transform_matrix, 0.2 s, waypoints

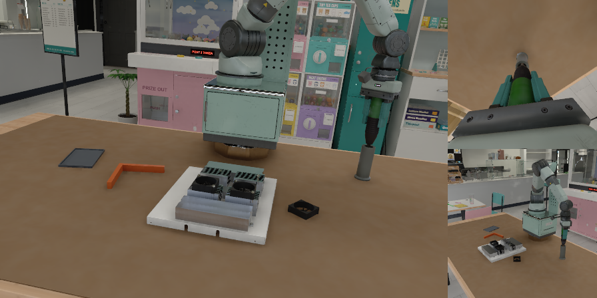R 104 396 183, 0 0 -100, -57 -82 0, 37. Camera 1210 152 428, -93 -17 -33, -20 98 7
matrix: 0.823 -0.568 0.003 0.104 -0.568 -0.823 -0.001 0.396 0.003 0.000 -1.000 0.183; gripper: 0.037

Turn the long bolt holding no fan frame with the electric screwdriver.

matrix: 0.830 -0.557 0.006 0.104 -0.557 -0.830 -0.002 0.396 0.006 -0.001 -1.000 0.180; gripper: 0.000
